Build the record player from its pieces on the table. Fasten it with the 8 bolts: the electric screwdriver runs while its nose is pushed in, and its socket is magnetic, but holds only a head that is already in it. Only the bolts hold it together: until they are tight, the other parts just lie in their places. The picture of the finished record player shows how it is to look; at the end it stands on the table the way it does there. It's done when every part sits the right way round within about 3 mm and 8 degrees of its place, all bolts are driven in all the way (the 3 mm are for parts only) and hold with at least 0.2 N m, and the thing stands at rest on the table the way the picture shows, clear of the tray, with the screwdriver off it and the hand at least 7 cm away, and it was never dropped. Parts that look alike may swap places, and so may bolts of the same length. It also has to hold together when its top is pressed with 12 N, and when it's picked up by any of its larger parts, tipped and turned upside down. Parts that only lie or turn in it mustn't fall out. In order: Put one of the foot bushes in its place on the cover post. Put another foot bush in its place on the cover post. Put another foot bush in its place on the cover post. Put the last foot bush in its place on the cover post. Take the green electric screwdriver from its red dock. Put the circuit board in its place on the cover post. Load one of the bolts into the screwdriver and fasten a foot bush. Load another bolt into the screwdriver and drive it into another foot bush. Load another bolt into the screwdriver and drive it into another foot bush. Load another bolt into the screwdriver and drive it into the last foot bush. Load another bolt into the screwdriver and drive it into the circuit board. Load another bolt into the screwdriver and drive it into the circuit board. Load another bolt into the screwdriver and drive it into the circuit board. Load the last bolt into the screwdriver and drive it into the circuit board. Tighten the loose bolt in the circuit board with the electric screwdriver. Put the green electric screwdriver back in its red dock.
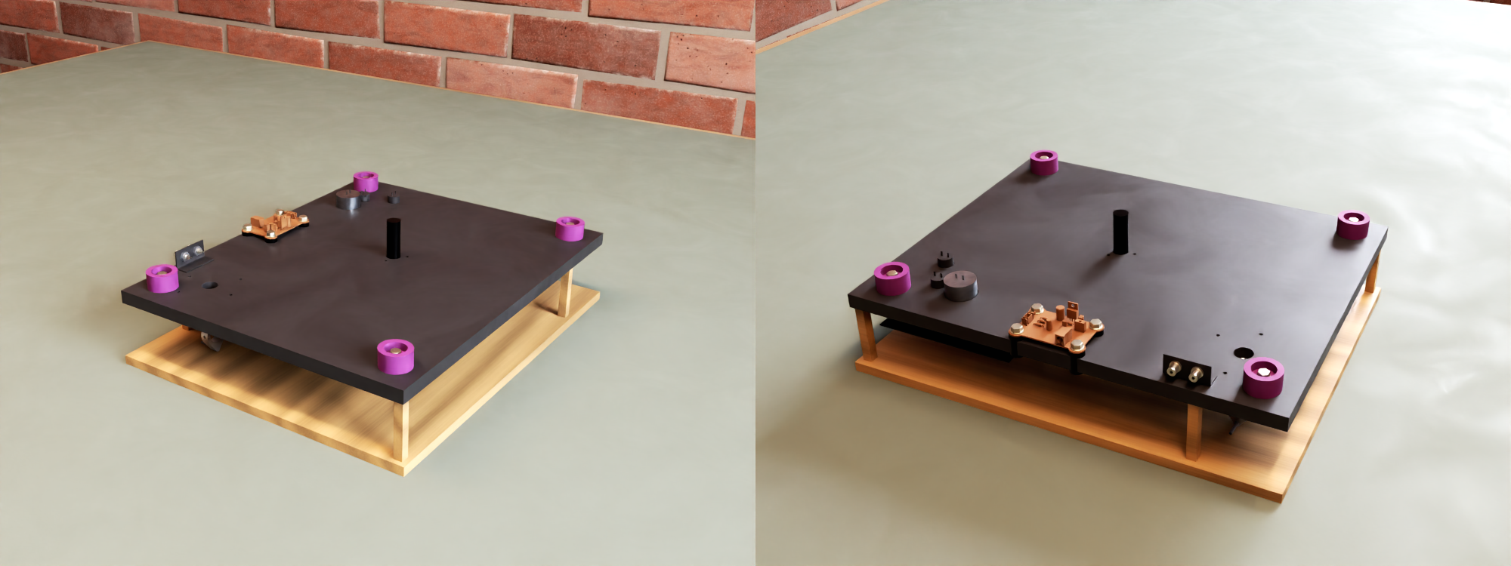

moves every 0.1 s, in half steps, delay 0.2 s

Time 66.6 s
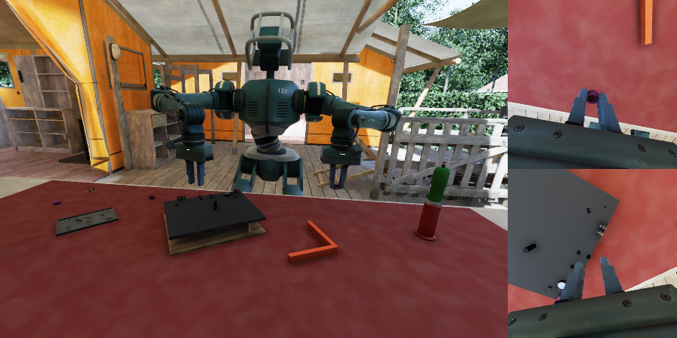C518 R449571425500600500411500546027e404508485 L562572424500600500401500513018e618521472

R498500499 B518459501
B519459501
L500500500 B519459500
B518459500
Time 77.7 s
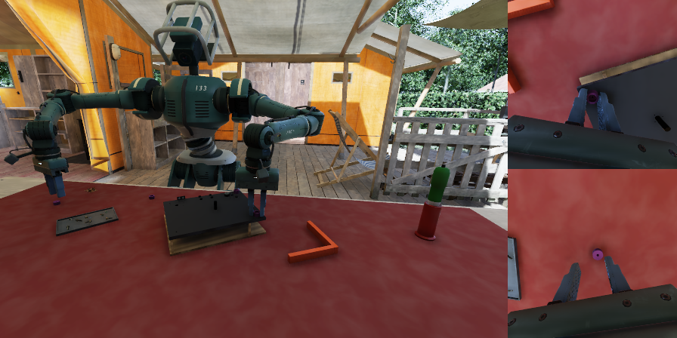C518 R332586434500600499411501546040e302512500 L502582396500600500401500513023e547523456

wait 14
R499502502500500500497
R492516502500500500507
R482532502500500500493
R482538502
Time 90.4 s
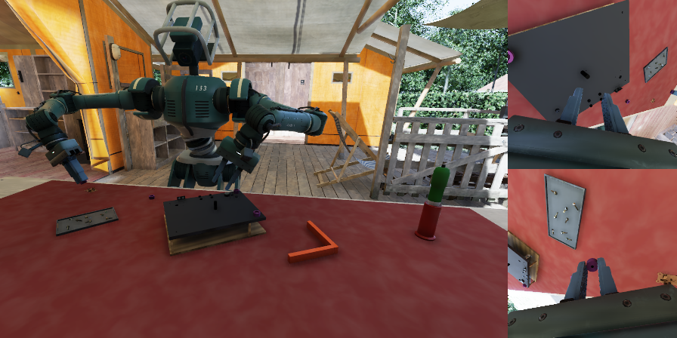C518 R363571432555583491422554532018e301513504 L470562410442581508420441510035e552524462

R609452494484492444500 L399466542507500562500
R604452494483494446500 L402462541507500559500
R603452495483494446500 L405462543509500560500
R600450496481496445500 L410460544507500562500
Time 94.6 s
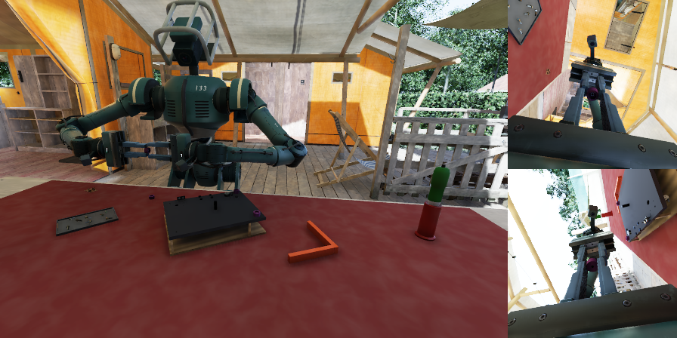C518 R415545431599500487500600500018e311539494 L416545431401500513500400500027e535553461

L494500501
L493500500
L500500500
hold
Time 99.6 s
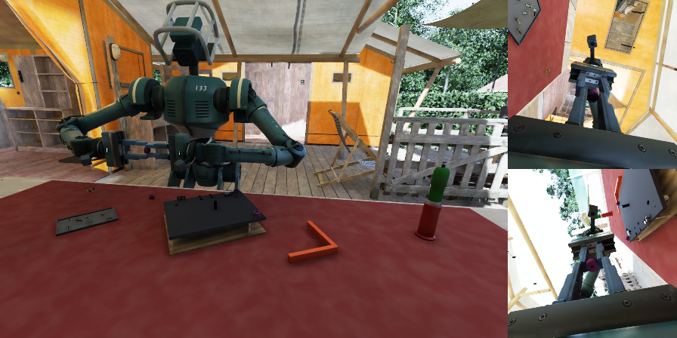C518 R415545430599500487500600500032e311539494 L415545431401500513500400500018e534553461

R449516512502500518503e482490539 L547514468497500479500
R458540525505500544500 L550528442494500453500
R479558532508498565505 L547538421490502434500
R497564531510498576500 L547542409490500427500
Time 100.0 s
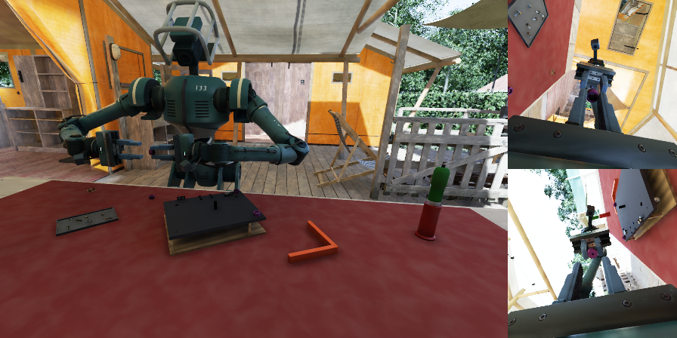C518 R407547433599509487491600502035e307535500 L422547426401510513490401501018e539545459

R508564529510500576500e502454453 L546542406491500425500
R506564528509500578500 L548540405490498424500
R503562528509502578500 L552540405490498424500e442426439
R501558527509502578500 L554538409490500427500
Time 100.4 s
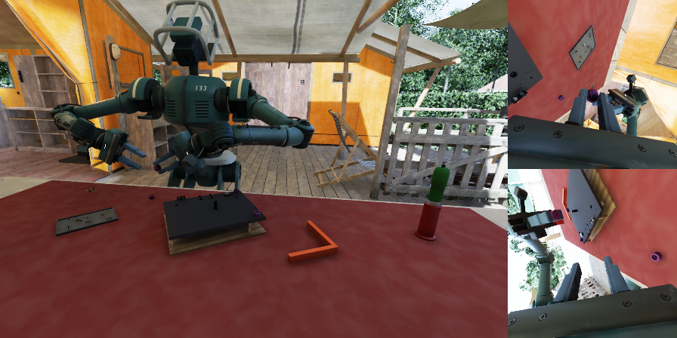C518 R407560439581558490442581507037e306524492 L432556407420559511442419508018e534528445

R500558529509502578505 L557538408490500427500
R499556528509502578500 L557538408488500426500
R498554525508502572500 L554530413491500430500
R499554521507500562500 L547524423491500437500
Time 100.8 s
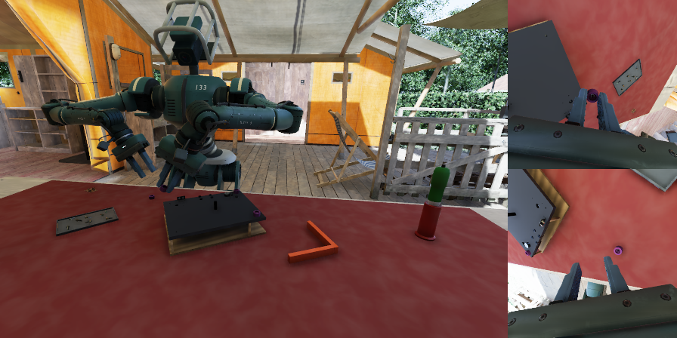C518 R407573446538592495409539512042e319521471 L443564388460592506409460511018e518515434

R497550515504500541500 L533524445493502455500
R499540509501500520500 L516526472496502476500
R500526504501500506500 L504524491498502492500
R501510503502500501503
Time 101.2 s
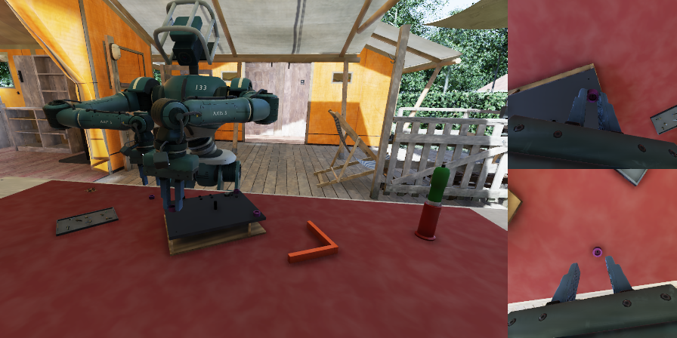C518 R407583449501600499401501513042e333522458 L452568374499600501401499512018e503511430

R502502501
R500500500501500498494 L499502502500500500500
hold
R500500500500500500500 L499500502
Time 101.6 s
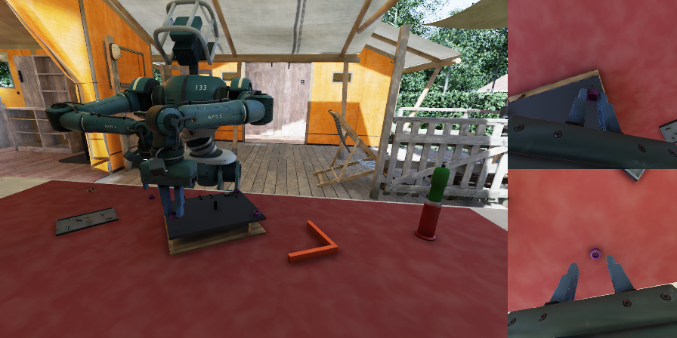C518 R407586450500600500401500513045e333523458 L453571373500600500401500513018e502512430

hold
hold
hold
hold
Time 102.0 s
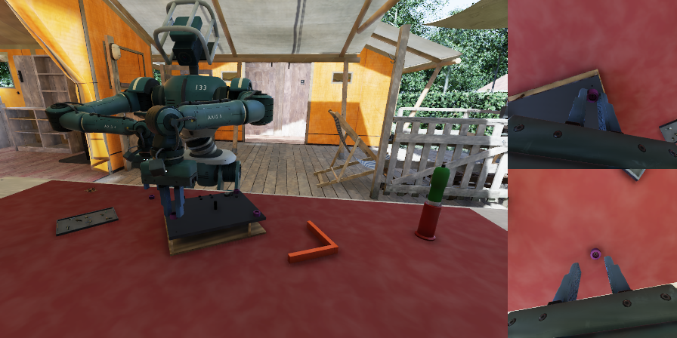C518 R407586450500600500401500513039e333523458 L452571374500600500401500513018e502512430

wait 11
L500508500
L500528504e502506501
L500544507
L501542506
L501534503
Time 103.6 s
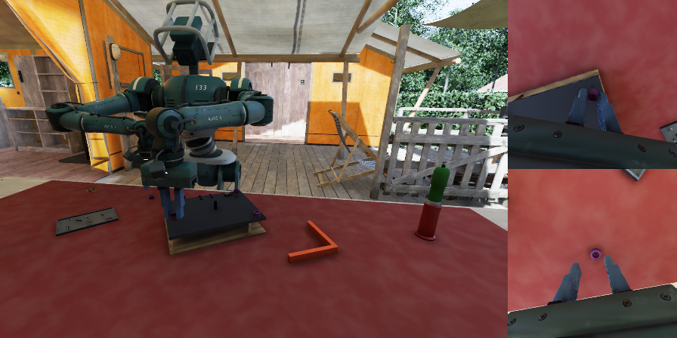C518 R407586450500600500401500513039e333523458 L452574374501600500401501513018e502513430

L500522500
L500512500
hold
L500502500
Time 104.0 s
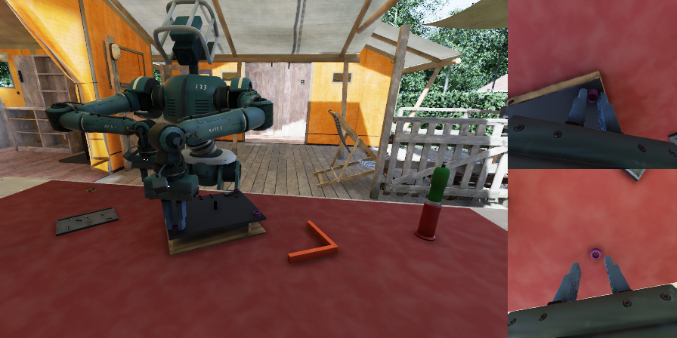C518 R407586450500600500401500513039e333523458 L452580375501600500401500513018e502516430

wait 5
L499500502500500500514
L499500502500500500509
L500500500
hold
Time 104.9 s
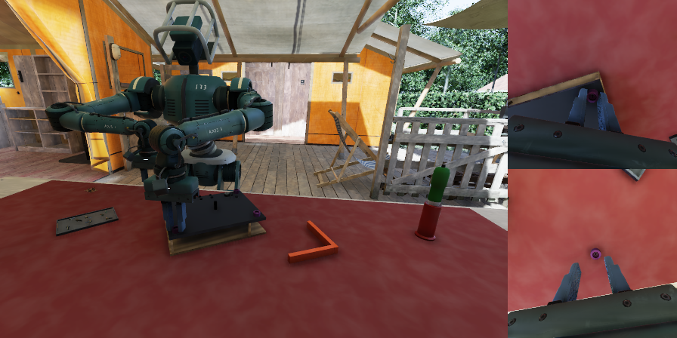C518 R407586450500600500401500513039e333523458 L452581375500600500401500513018e502516430

hold
hold
hold
hold
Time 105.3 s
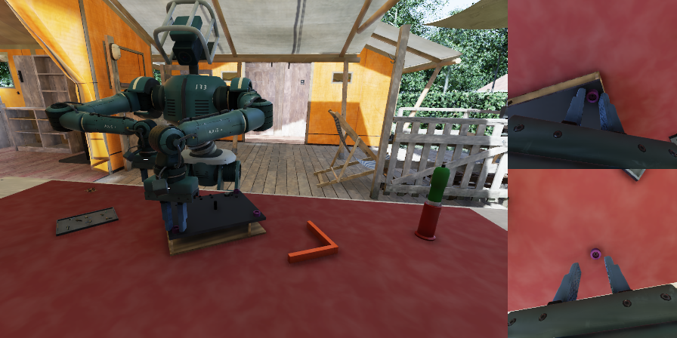C518 R407586450500600500401500513039e333523458 L452581375500600500401500513027e502516430

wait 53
R498504499
R495516497
R491528496500500500497
R491534496500500500507
R492532497500500500505
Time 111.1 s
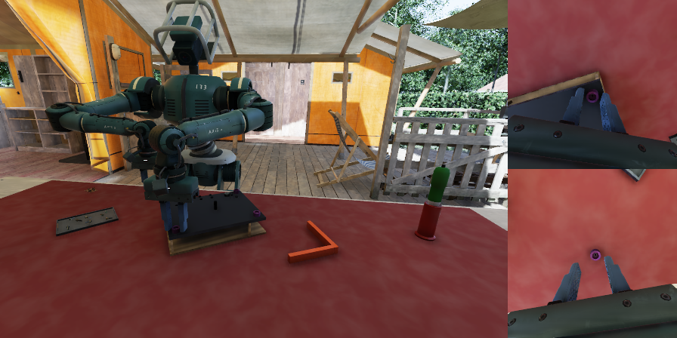C518 R407588449500600500401500513039e333524459 L452581375500600500401500513027e502516430

R495524497
R498516499
R500508500
hold
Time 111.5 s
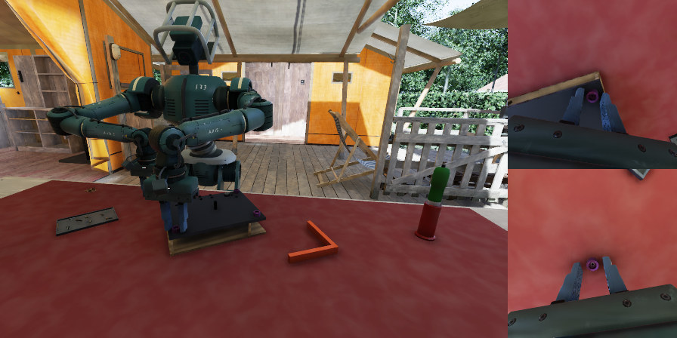C518 R405594449500600500401500513034e332527460 L452581375500600500401500513027e502516430

hold
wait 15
R500500500500500500480
hold
hold
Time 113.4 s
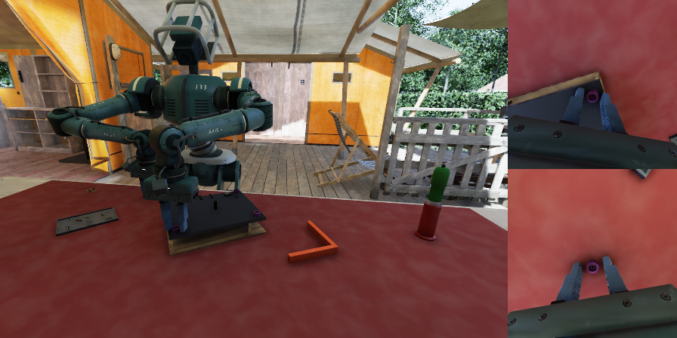C518 R405594449500600500401500513029e332527460 L452581375500600500401500513027e502516430

hold
hold
hold
R500500500500500500493
R500500500500500500504
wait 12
R500490500 L500488500
R500474500 L500472500
R500462500 L500460500
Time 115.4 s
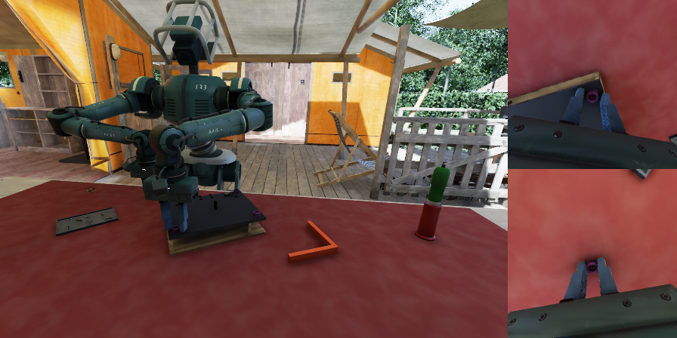C518 R405594449500600500401500513018e332527460 L452581375501600500401501513027e502516430

R500460500 L500460500
R500468500 L499468497
R502476501 L501476498
hold
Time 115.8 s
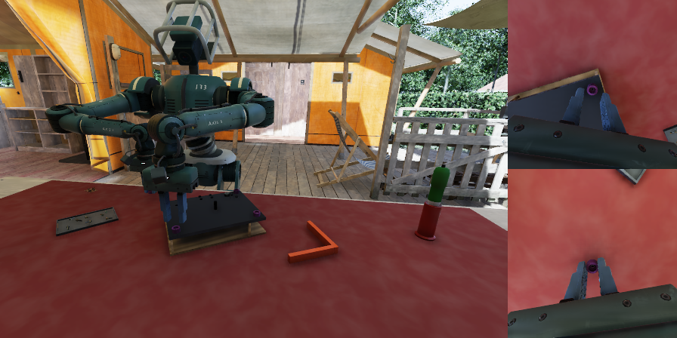C518 R405587449500600500401500513018e332523460 L452573375500600500401500513027e503512430

R500496500 L500496500
L500500500
hold
hold
hold
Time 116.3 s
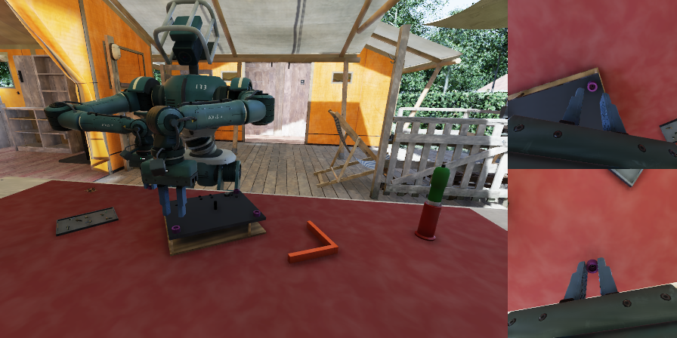C518 R405584449500600500401500513018e332523459 L452571374500600500401500513027e503512430

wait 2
B500501500
B499504500
B498508500
B498512500
B497515500
B496519500
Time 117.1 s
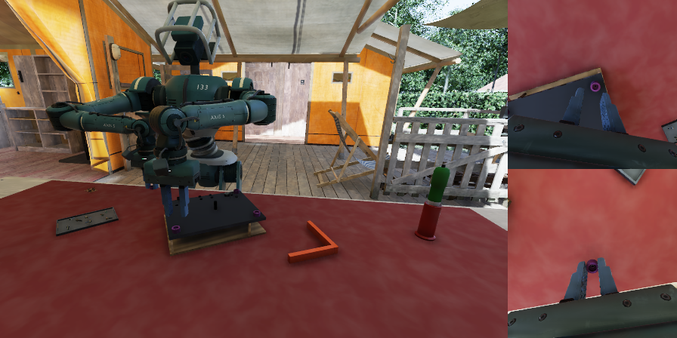C518 R408584449500600500401500513018e334523460 L455571375501600500401501513027e506512430

B495523500
B495526501
B494528501
B494531501
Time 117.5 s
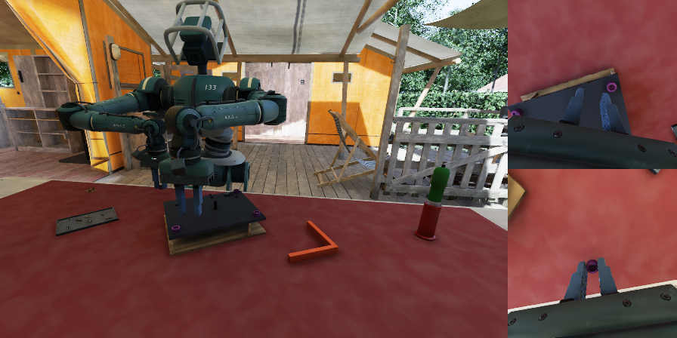C518 R417584450500600500401500513018e344523460 L465571375501600500401500513027e515512431

B493534500
B493536500
B492537500
B492538501
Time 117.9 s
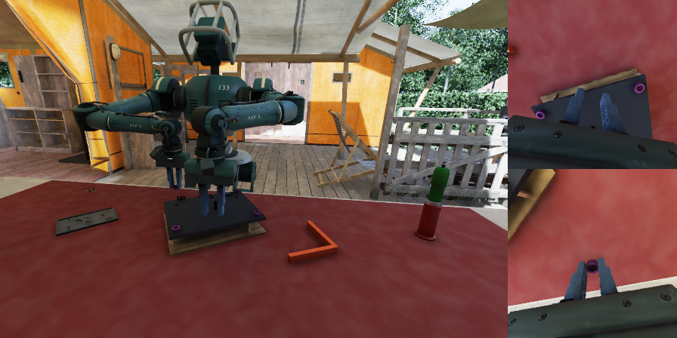C518 R432584451500600500401500513018e358523461 L479571376501600500401501513027e530512432

B492539501
B492541500
B492541500
B492540500
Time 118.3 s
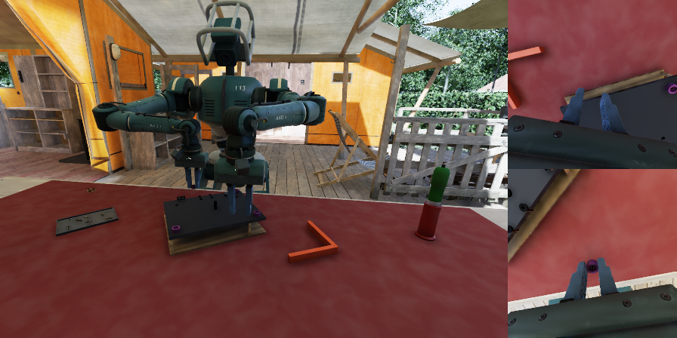C518 R448584452500600500401500513018e375523462 L496571378501600500401501512027e546512433

B492539501
B492538501
B492537501
B493535500
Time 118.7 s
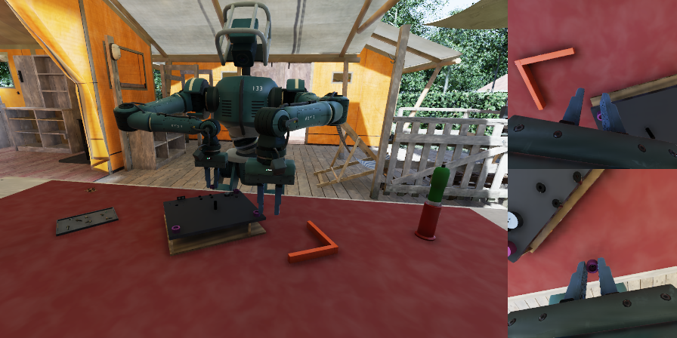C518 R465584453500600500401500513018e392523463 L513571379501600500401501512027e563512435

B493532500
B494530500
B494527500
B495525500
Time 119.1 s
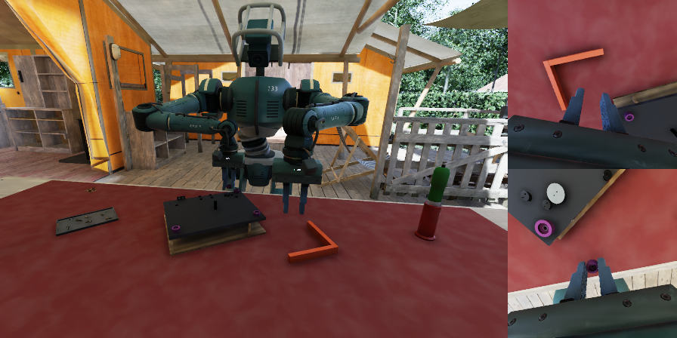C518 R480584454500600500401500513018e406523465 L527571380500600500401500512027e578512436

B496521501
B497518501
B497514500
B498511500
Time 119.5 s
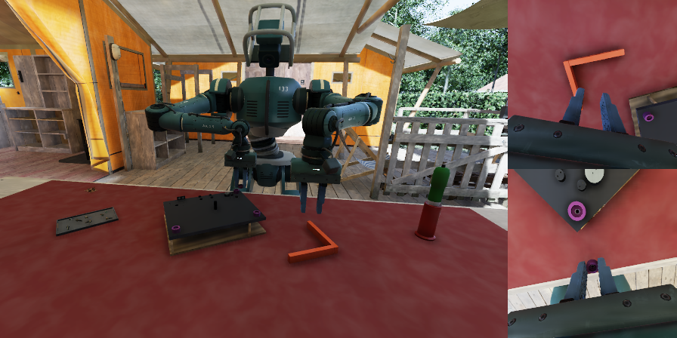C518 R489584455500600500401500512018e415523465 L537571381500600500401500512027e587512437

B498507500
hold
hold
hold
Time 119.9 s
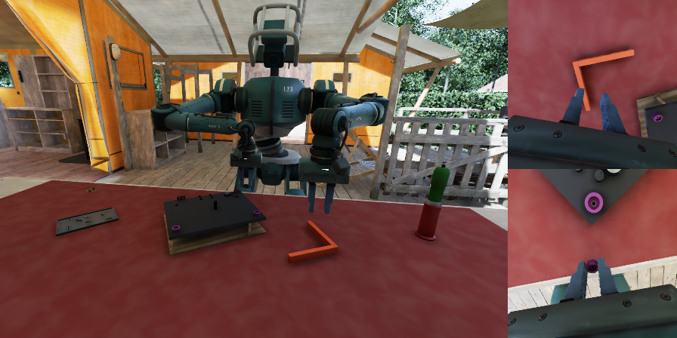C518 R493584455500600500401500512018e419523466 L540571381500600500401500512027e591512437

hold
hold
hold
hold
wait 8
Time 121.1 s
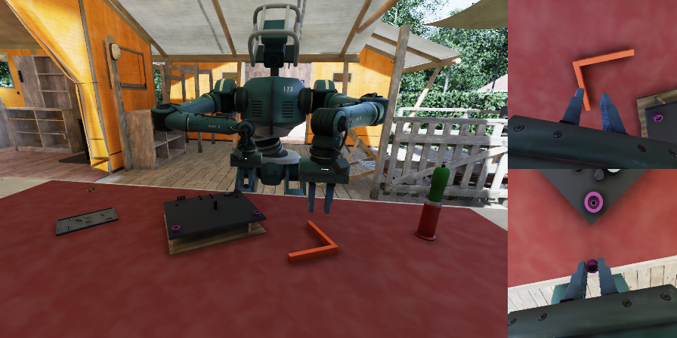C518 R492584455500600500401500512018e419523466 L540571381500600500401500512027e590512437

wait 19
L500500500500500500505
R498484499 L515494503500502500500
R497458498 L536482507500506500500
R483442486500506500500 L562470511500510500500
R456442469500516500500 L581464514500512500506
R435460453500524500500 L589462513500514500500
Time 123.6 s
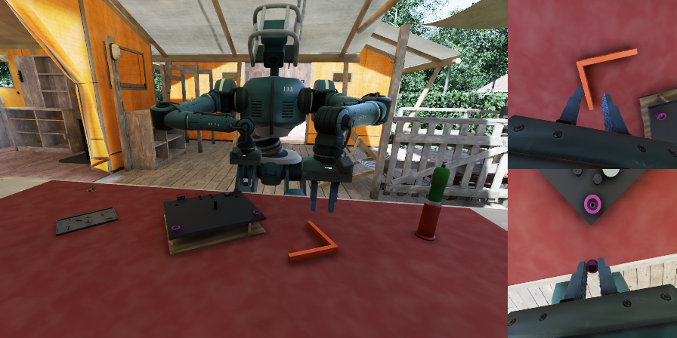C518 R492579455500600500401500513018e417519466 L545568382501600500401501515032e597510439

R422478444500526500500 L591458514500514500504
R418490442500528500500 L590460515502514501500e568478532
R416492438500530500500 L592460517503514499504
R417492437500530500500 L593460515501514498500
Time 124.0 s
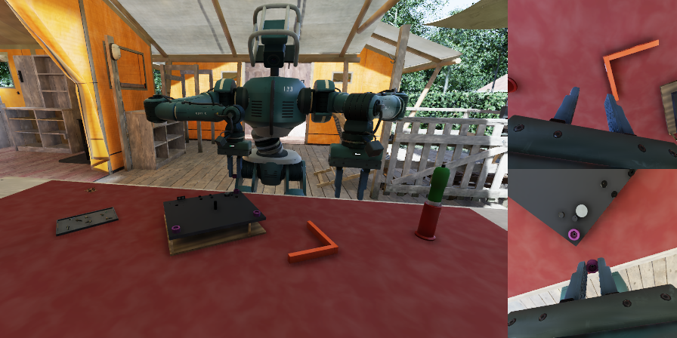C518 R478572445501600500404500529018e407515474 L563560385500600499403500524042e613507445

R418496440500528500500 L596464514501514498504
R416494438499528502500 L596460514500514500500
R415492440499530502500 L595460516500514500504
R417492441500530500500 L593462515500514500500
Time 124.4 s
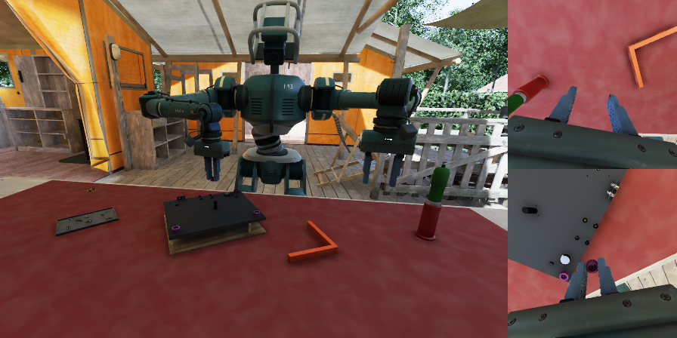C518 R461570432501600500412501548018e402512480 L583552388501600500406500534050e625504452

R418492442500528500500 L593462515503514499504
R425494447497526501500 L593462515503514499500
R433494452497524501500 L588460514500514500503
R449504465499518502500 L585462512500512500500
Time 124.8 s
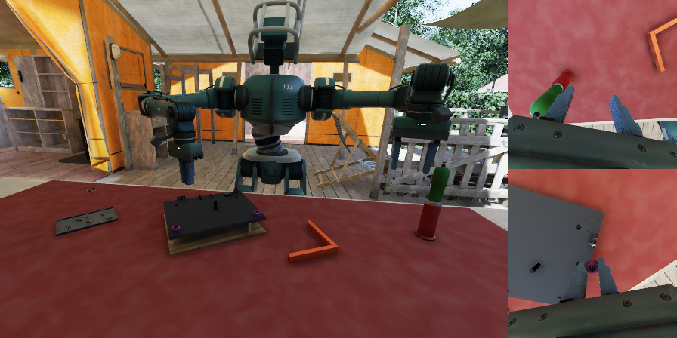C518 R444569420501600500424501565018e401512482 L602544392500600501410500544058e633502460

R474514481 L576470511500512500500
R491518492500502500500 L556488505501508498500
L531506503501504498500
L509512501
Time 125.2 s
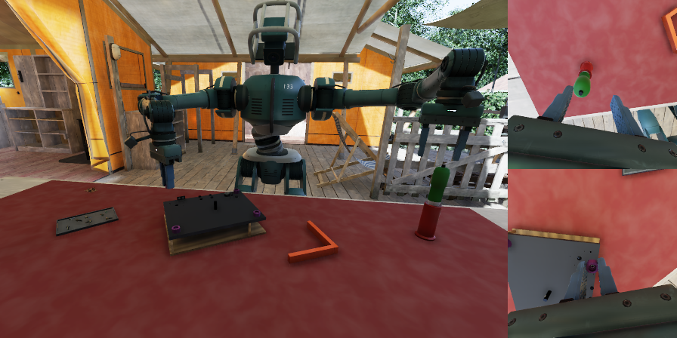C518 R435570414501600500432501573018e401513481 L619537394500600501415499552061e638500465

L502508501
R500500500
hold
hold
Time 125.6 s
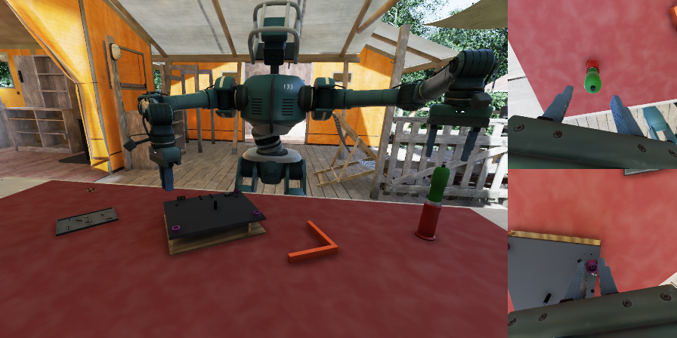C518 R435571414501600500432501573018e401513481 L621539395500600501415500553061e638501465

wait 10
R501510498
R502532497
R502546497
R502546497
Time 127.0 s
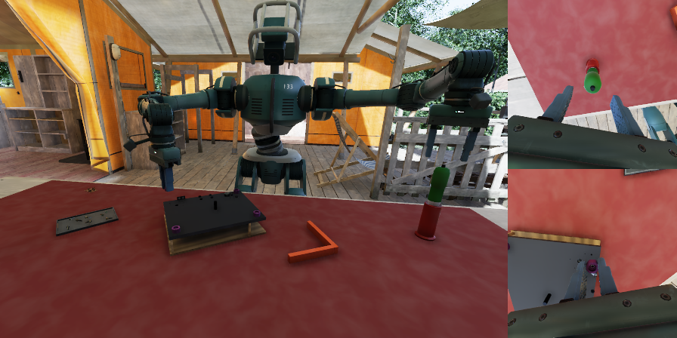C518 R435572414501600500432501573018e402514481 L621539395500600501415500553061e638501465

R499534497
R500524500
R499514502
hold
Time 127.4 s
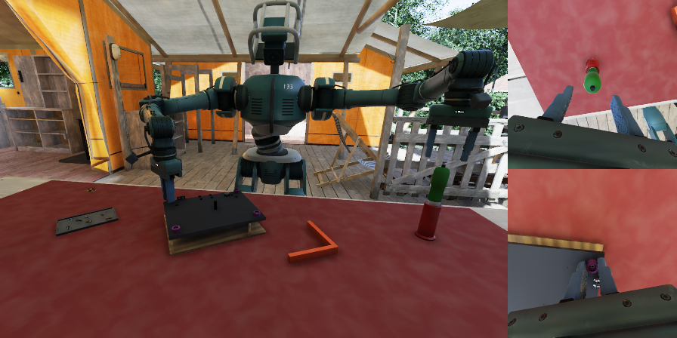C518 R435581413501600500432501573018e402517480 L621539395500600501415500553061e638501465

hold
hold
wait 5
R500504500500500500514
R500504500500500500509
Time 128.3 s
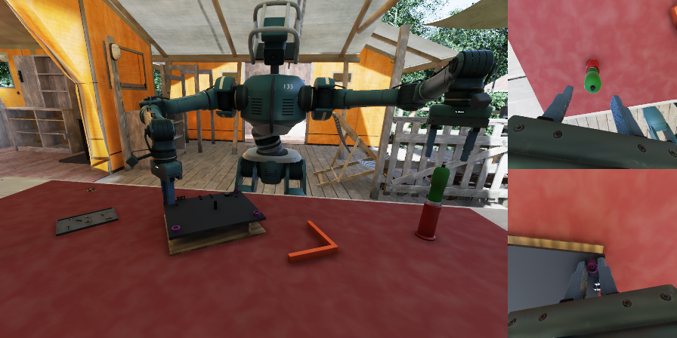C518 R435581413501600499432501573018e402517480 L621539395500600501415500553061e638501465

hold
hold
hold
hold
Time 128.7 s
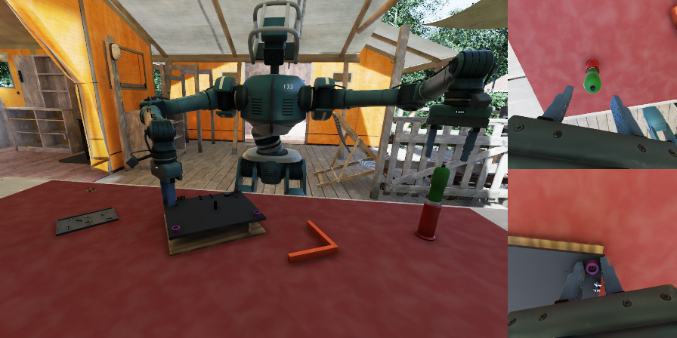C518 R435582413501600500432501573027e402517480 L621539395500600501415500553061e638501465

hold
hold
hold
hold
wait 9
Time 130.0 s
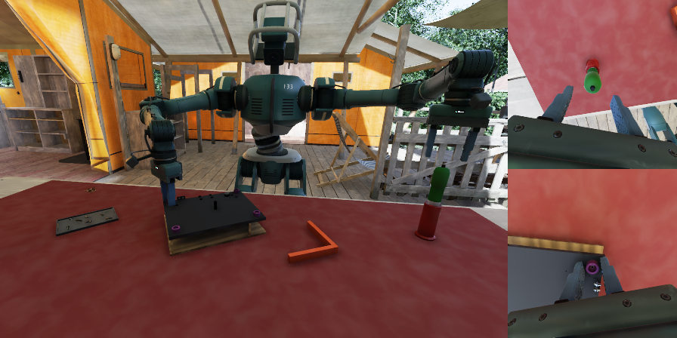C518 R435582413501600499432501573027e402517480 L621539395500600501415500553061e638501465

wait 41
L499516497
L495538492
L495560492
L496572495500500500495
L498572499
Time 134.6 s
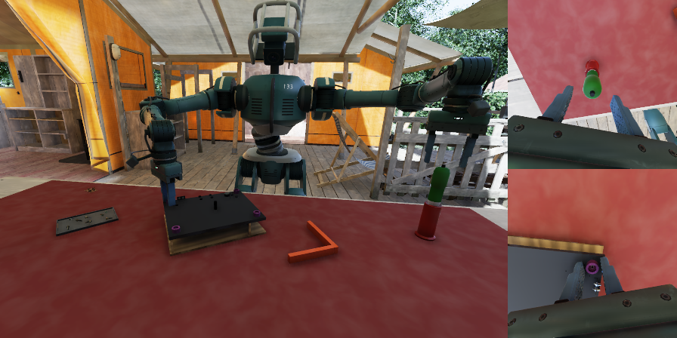C518 R435582413501600499432501573027e402517480 L621546393500600501415500553061e638503465

L500564500497500501487
L501550498
L503538499500500500500
L500524500
